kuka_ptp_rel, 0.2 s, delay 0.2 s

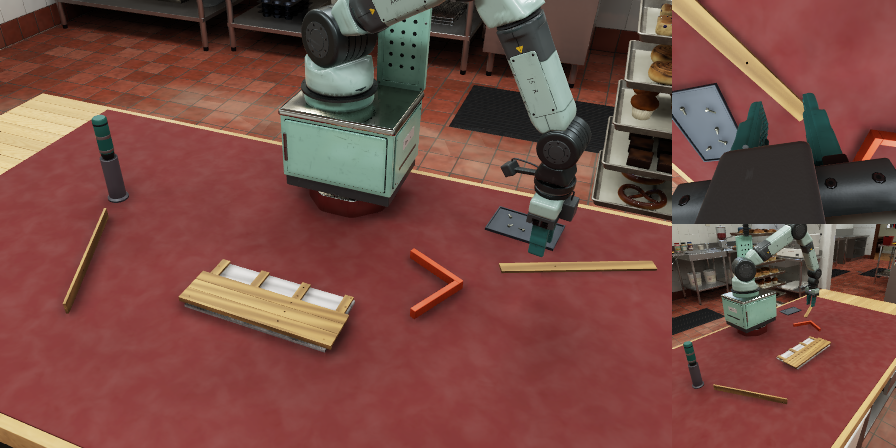R joints -63 53 12 100 -10 29 0, 136 442 84, -8 0 -100, 98 -17 -8, 36. Camera 1157 458 811, -74 -32 -59, -39 92 -1

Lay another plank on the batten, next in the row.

PTP_REL {A1 -1.48, A2 4.22, A3 2.45, A4 -6.67, A5 -3.31, A6 3.66, A7 -7.03}
